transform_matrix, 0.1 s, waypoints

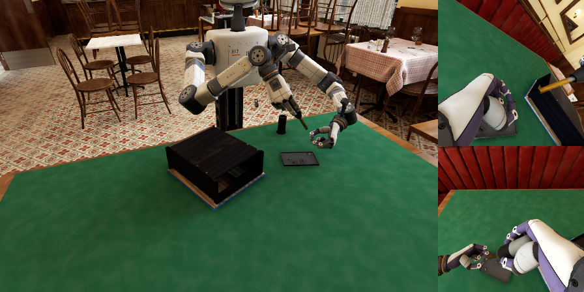R 615 7 1030, -3 58 -81, 94 -25 -22, 26, tips 16 22 124, 25 62 125, 6 64 125, -10 43 56, -22 42 51. L 607 107 860, -28 -93 -24, -95 22 23, 0, tips 18 -39 106, 19 -52 107, 6 -44 64, -10 -42 57, -22 -41 52. Base. Camera 1361 -492 1441, -80 22 -55, 29 96 -4
right matrix: 0.330 0.943 -0.035 0.615 0.772 -0.248 0.585 0.007 0.543 -0.220 -0.810 1.030; gripper: 0.026; thumb: 0.016 0.022 0.124; index: 0.025 0.062 0.125; middle: 0.006 0.064 0.125; ring: -0.010 0.043 0.056; little: -0.022 0.042 0.051
left matrix: 0.164 -0.947 -0.277 0.607 -0.287 0.223 -0.932 0.107 0.944 0.232 -0.235 0.860; gripper: 0.000; thumb: 0.018 -0.039 0.106; index: 0.019 -0.052 0.107; middle: 0.006 -0.044 0.064; ring: -0.010 -0.042 0.057; little: -0.022 -0.041 0.052
base: 0.000 0.000 0.000

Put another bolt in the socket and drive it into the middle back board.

right matrix: 0.329 0.944 -0.035 0.615 0.772 -0.248 0.585 0.006 0.543 -0.219 -0.810 1.032; gripper: 0.012; thumb: 0.019 0.044 0.118; index: 0.022 0.050 0.122; middle: 0.006 0.052 0.120; ring: -0.010 0.044 0.055; little: -0.021 0.040 0.052
left matrix: 0.232 -0.924 -0.304 0.606 -0.080 0.294 -0.953 0.104 0.969 0.246 -0.006 0.877; gripper: 0.001; thumb: 0.018 -0.041 0.104; index: 0.020 -0.049 0.106; ring: -0.011 -0.042 0.058; little: -0.021 -0.041 0.052
